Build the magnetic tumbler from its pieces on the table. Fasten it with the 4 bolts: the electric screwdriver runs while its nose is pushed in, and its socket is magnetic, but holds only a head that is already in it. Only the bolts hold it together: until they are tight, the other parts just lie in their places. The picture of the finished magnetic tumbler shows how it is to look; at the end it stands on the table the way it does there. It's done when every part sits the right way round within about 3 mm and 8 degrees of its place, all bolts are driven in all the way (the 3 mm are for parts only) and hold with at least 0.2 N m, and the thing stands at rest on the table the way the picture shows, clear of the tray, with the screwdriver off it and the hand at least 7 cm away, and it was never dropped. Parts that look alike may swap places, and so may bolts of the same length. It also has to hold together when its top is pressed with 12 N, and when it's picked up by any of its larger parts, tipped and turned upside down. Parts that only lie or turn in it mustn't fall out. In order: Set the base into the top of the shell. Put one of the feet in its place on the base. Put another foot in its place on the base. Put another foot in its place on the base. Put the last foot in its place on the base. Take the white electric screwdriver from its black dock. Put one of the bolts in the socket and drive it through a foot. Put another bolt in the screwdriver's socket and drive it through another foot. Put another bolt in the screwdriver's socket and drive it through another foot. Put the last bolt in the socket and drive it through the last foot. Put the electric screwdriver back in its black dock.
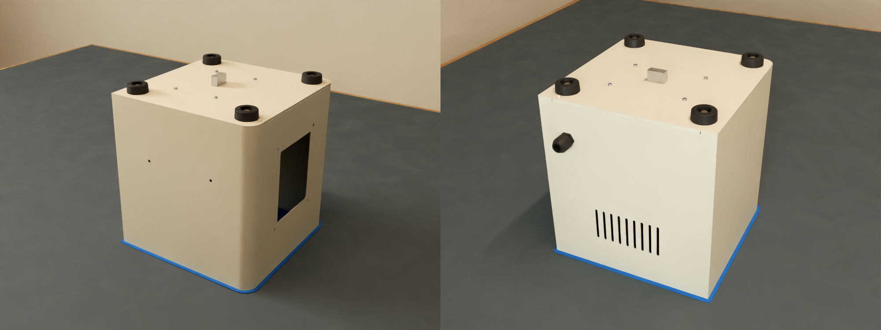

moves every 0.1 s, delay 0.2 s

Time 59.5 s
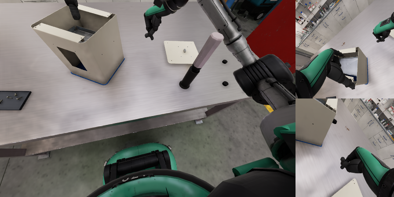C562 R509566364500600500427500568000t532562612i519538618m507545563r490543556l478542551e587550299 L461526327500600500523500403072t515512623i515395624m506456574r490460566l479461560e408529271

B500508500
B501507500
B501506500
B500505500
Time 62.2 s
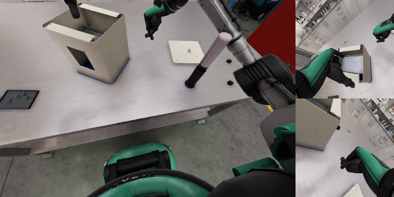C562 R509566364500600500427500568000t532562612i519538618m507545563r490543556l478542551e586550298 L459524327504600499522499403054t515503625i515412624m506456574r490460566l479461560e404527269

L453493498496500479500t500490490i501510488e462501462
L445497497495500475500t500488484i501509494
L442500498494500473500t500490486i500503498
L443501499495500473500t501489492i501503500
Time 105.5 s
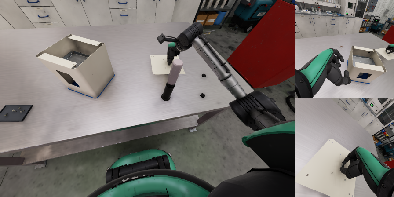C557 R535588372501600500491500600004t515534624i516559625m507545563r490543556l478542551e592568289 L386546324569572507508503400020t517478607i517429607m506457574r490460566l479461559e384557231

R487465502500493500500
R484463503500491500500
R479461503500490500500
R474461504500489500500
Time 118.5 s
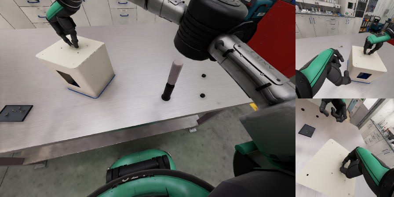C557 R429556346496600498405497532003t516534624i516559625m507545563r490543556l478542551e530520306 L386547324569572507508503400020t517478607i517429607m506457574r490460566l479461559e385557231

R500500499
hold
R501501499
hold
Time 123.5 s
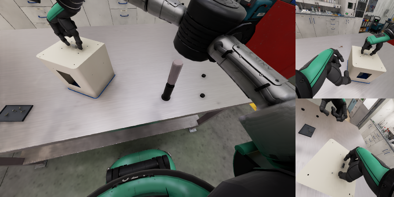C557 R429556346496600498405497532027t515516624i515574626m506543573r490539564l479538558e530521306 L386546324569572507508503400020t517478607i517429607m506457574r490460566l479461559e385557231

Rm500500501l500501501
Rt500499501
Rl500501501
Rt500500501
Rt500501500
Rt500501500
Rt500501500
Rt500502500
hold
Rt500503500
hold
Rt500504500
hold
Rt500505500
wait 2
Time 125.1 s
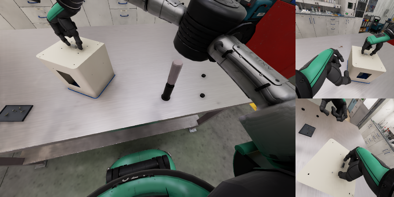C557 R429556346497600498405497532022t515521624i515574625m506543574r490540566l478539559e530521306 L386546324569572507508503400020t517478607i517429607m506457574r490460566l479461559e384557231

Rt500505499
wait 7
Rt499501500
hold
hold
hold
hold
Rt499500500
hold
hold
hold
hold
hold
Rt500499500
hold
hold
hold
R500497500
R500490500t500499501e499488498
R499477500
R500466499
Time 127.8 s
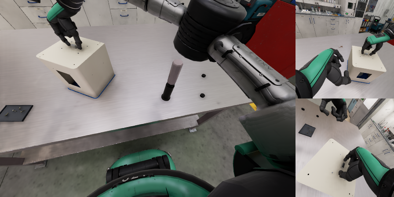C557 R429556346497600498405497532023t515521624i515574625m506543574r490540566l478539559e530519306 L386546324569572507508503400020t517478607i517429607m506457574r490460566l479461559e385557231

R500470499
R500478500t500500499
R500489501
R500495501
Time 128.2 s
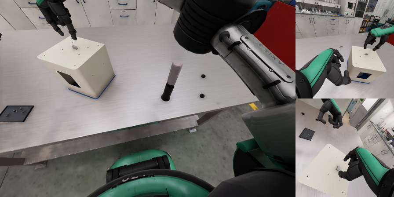C557 R429543346496600499405497532024t515520625i515574625m506543574r490540566l478539559e527514304 L386547324569572507508503400020t517478607i517429607m506457574r490460566l479461559e385558231

hold
hold
R500500499
hold
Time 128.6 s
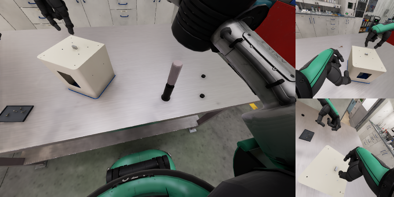C557 R429542347496600499405497532024t515520624i515574625m506543574r490540566l478539559e527513304 L386547324569572507508503400020t517478607i517429607m506457574r490460566l479461559e385558231

Ri500501501
Rt500493502i500509502
Rt500481502i500520501
Rt500473499i500525498
Rt500476497i500522496
hold
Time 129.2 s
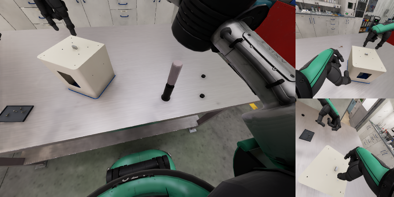C557 R429542347496600499405497532051t515502626i515593627m506544574r490540566l478539559e527513304 L386547324569572507508503400020t517478607i517429607m506457574r490460566l479461559e385558231

hold
hold
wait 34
B500497500
B500485500
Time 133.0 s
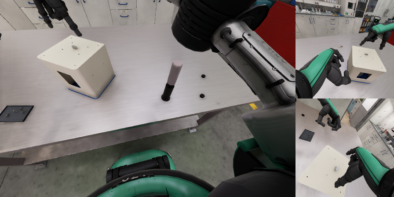C557 R429542347496600499405497532072t515488623i515606623m506544574r490540566l478539559e527513304 L386547324569572507508503400020t517478607i517429607m506457574r490460566l479461559e385558231

B500469500
B500456501
B500450501
B501452500
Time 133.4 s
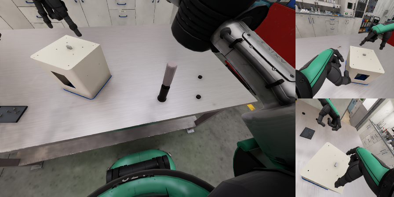C557 R429542346497600499405497532072t515488623i515606623m506544574r490540566l478539559e528513304 L386547324570571507508503400020t517478607i517429607m506457574r490460566l479461559e385558231

B501461500
B500475501
hold
hold
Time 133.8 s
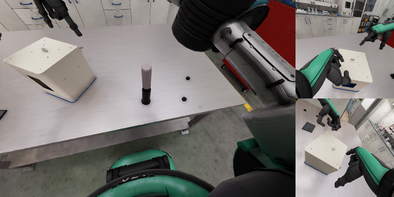C557 R429542347496600498405497532072t515488623i515606623m506544574r490540566l478539559e526513303 L386547324569572507507503400020t517478607i517429607m506457574r490460566l479461559e383557231

hold
hold
hold
hold
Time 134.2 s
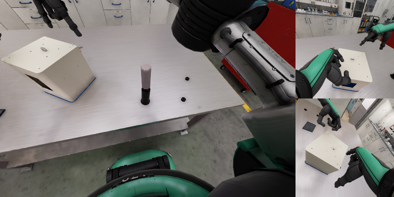C557 R429542346496600498405497532072t515488623i515606623m506544574r490540566l478539559e527513304 L386547324569572507508503400020t517478607i517429607m506457574r490460566l479461559e385557231

hold
hold
hold
hold
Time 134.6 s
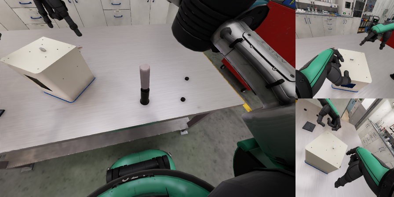C557 R429542347496600499405497532072t515488623i515606623m506544574r490540566l478539559e527513304 L386547324569572507508503400020t517478607i517429607m506457574r490460566l479461559e385558231

hold
hold
hold
hold
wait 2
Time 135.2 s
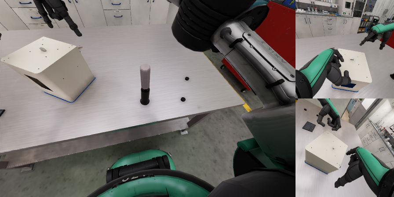C557 R429542347496600499405497532072t515488623i515606623m506544574r490540566l478539559e527513304 L386547324569572507508503400020t517478607i517429607m506457574r490460566l479461559e385558231

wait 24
R502498500t500510501i500488502
R505496500t500516501i500482499
R513496500t500515499i500484496e516496505
R523500501t500511493i500488488
R534504502500499500500t500511486i501489485
R543509502500498500500t501510485i502490489
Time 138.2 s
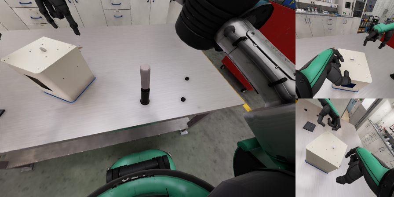C557 R433542347496600499405497532046t515504623i515587621m506544574r490540566l478539559e534512306 L386547324569572507508503400020t517478607i517429607m506457574r490460566l479461559e385558231

R549512502500498500500t501509489i502491494e551507510
R551514502499498499500i501498499
R551515503499497499500i500497499
R550515503t501505499i500498500e545511499
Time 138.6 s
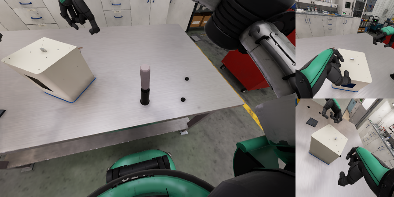C557 R454547348496600499405497530026t516518607i517573608m506544574r490540566l478539559e555516311 L386548324569572507508503400020t517478607i517429607m506457574r490460566l479461559e385558231

R549515504500498499500t500506499i500494498m500500499
R549515504500497499500t501513497i502487495m500500497r500500497l501500498
R550517503t502519493i504481491e540511490
R550520503499497499500t501516495i502488495m500500497r500500497l501500497
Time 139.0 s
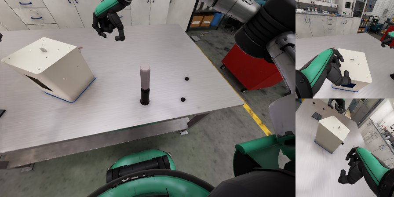C557 R473553350497600500404497527019t517523606i517569606m506544574r490540566l478539559e574521309 L386547324569572507508503400020t517478607i517429607m506457574r490460566l479461559e385558231

R549521503t500491503i498512505m500500502r500500502l500500502
R549522502500498499500i497516507r500500502l500500502
R549521501500497499500t499486504i497514505r500500502e534509482
R549521501m500500501r500500501l500500501
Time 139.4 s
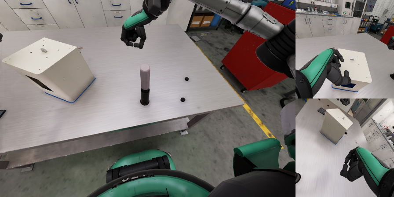C557 R494562351498600499403498524007t517532604i518563605m506543572r490540564l479539558e591527303 L386548324569572507508503400020t517478607i517429607m506457574r490460566l479461559e385558231

R549521501500498499500r500500501
R550520501500497499500
R550522501
R549523503499498500500
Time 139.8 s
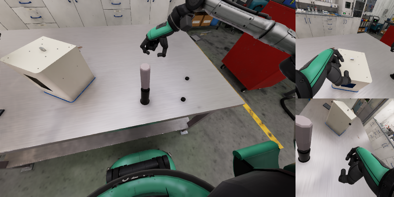C557 R518571352499600500402499520020t517523606i517572607m506543574r490540566l479539560e605530294 L386547324569572507508503400020t517478607i517429607m506457574r490460566l479461559e385557231

R548524503500497499500e518502481
R548524503500497499500
R548524502
R549526502500498499500
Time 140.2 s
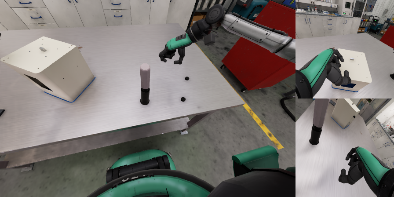C557 R539581353499600500401499516020t517523606i517572607m506543574r490540566l479539560e613532285 L386547324569572507508503400020t517478607i517429607m506457574r490460566l479461559e385557231

R547527502500498499500
R543527502500498500500
R535526501500498500500
R526524501
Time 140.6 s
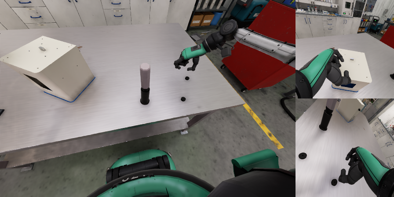C557 R557591354499600500401500514020t517523606i517572607m506543574r490540566l479539560e617534279 L386546324569572507508503400020t517478607i517429607m506457574r490460566l479461559e384557231

R517519501
R509513500500500499500
R503507500
R501503501
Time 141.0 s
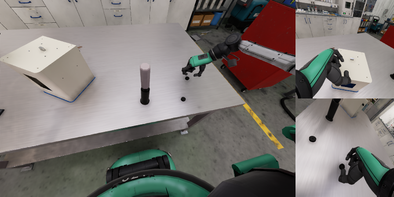C557 R567601354499600500401499512020t517523606i517572607m506543574r490540566l479539560e618536278 L386547324569572507508503400020t517478607i517429607m506457574r490460566l479461559e384557231

hold
R500501500
hold
hold
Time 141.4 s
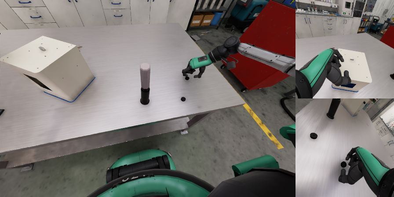C557 R568603355500600500401500512020t517523606i517572607m506543574r490540566l479539560e617536278 L386547324569572507508503400020t517478607i517429607m506457574r490460566l479461559e385557231

hold
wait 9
R498501501
R495504502
R493508503
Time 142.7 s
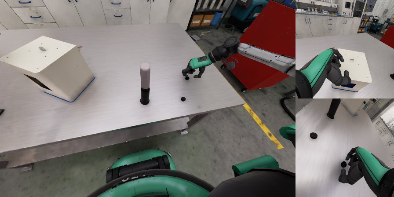C557 R567603355500600500401500512020t517523606i517572607m506543574r490540566l479539560e617536279 L386547324569572507508503400020t517478607i517429607m506457574r490460566l479461559e385557231

R493510503e495500506
R496508502
R499504501
R500503499
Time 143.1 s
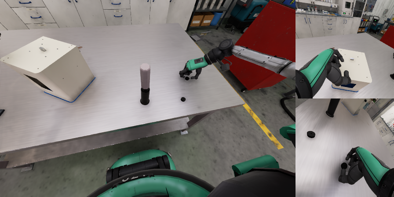C557 R565607357500600500401500512020t517523606i517572607m506543574r490540566l479539560e615538281 L386547324569572507508503400020t517478607i517429607m506457574r490460566l479461559e385558231

hold
hold
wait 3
R500501500
R500503500
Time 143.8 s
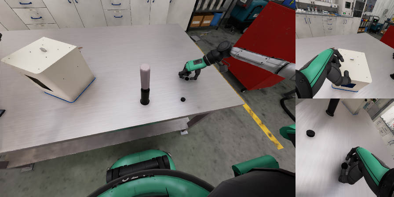C557 R565608356500600500401500512020t517523606i517572607m506543574r490540566l479539560e615538281 L386547324569572507508503400020t517478607i517429607m506457574r490460566l479461559e385558231

R500503500
R500503500
R500503500
R500503500
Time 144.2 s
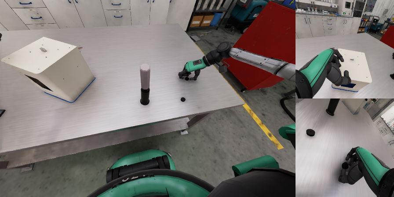C557 R565609356500600500401500512020t517523606i517572607m506543574r490540566l479539560e615538282 L386547324569572507508503400020t517478607i517429607m506457574r490460566l479461559e385558231

R500503500
R500500500i500500501
hold
hold
hold
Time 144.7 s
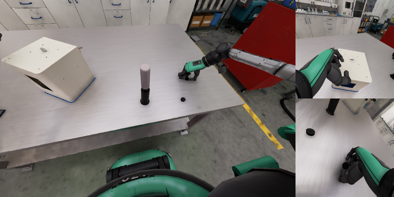C557 R565610357500600500401500512020t517523606i517571607m506543574r490540566l479539560e615539282 L386547324569572507508503400020t517478607i517429607m506457574r490460566l479461559e385558231

hold
R501500500
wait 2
Rt501505500i501495500
hold
Ri500495500
Ri500495500
R500500499t500501500i500495500
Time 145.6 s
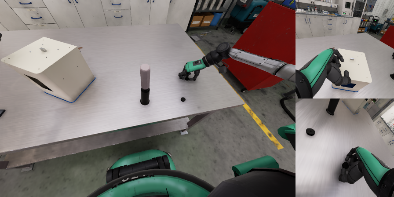C557 R565610357500600500401500512014t517527606i518567607m506543574r490540566l479539560e615538282 L386547324569572507508503400020t517478607i517429607m506457574r490460566l479461559e385558231

Rt500502500i501495500
Ri500500501
Rt500501499i500499499l500500499
Rt500502499i500498499m500500497r500500497l500500497
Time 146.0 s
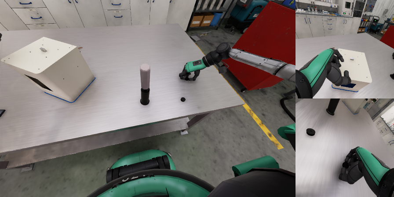C557 R565610356500600500401500512010t518528606i518563608m506543574r490540566l479539560e615538282 L386547324569572507508503400020t517478607i517429607m506457574r490460566l479461559e385558231

hold
Rt500503499i501496499m500500497r500500497l501500497
Rm500500497r500500497l501501498
Rm500500497l501501498
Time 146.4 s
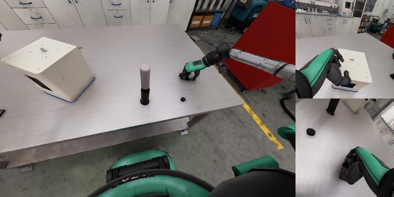C557 R565610356500600500401500512009t518529606i518563607m506543571r490540563l479539556e615538281 L386547324569572507508503400020t517478607i517429607m506457574r490460566l479461559e385558231

Rm500500497r500500497l500501498
R500500500m500500497r500501498
Rl500501498
Rm500501498r500501499
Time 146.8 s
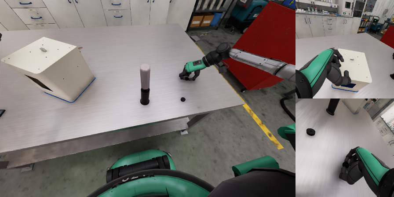C557 R565610356500600500401500512009t518530606i518563608m506543568r490540560l479540554e615538281 L386547324569572507508503400020t517478607i517429607m506457574r490460566l479461559e385558231

Rr499501499
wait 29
Rt500501499
R500498500i500495498 L501497500
R500495500499501500500 L503494501499500499500
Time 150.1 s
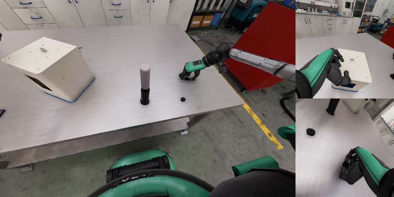C557 R565610356500600500401500512009t518530606i518563608m506545565r490542559l479541553e615538282 L386547324569572507508503400020t517478607i517429607m506457574r490460566l479461559e385558231

R499489501498503501500 L511491502496499498500
R497483501495505503500 L521490504492497497500
R495477501492508505500 L531490507488496494500
R492472503490511506500 L538492509483495491500
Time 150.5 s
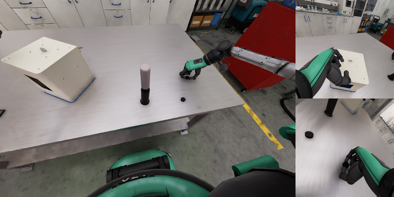C557 R564605357498600496401499516009t518530606i518563608m506545565r490542559l479541553e615538281 L391544325571570504510497401020t517478607i517429607m506457574r490460566l479461559e385556233

R489468503487514507500 L543496511479493490500
R485466502485516508500 L546499512477492489500
R482466501484518509500 L547501512477492488500
R481467500484518510500 L547501512476492488500
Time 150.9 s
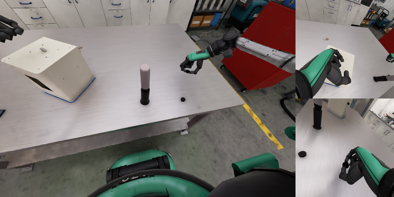C557 R558590357483596477408493540009t518530606i518563608m506545565r490542559l479541553e615536283 L412542330582556492517462409020t517478607i517429607m506457574r490460566l479461559e387555241

R481468500484518510500 L547502512476492488500
R481469501484518510500 L547502511476492487500
R480471501484518509500e502493499 L547503510476492487500
R479471500484518509500 L546504510476492488500
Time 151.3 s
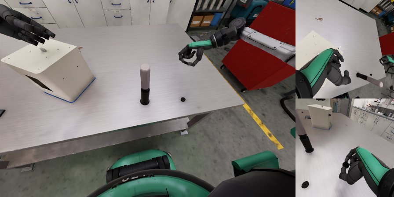C557 R549576356462584462424494564009t518530606i518563608m506545565r490542559l479541553e615534282 L433542335593535486516429431020t517478607i517429607m506457574r490460566l479461559e393555252

R478472500484518510500 L545504510475492488500
R477473499484518510500 L545502510475492488500
R476474498484518510500 L547503510476492488500
R476473498484518510500 L548504509476492488500
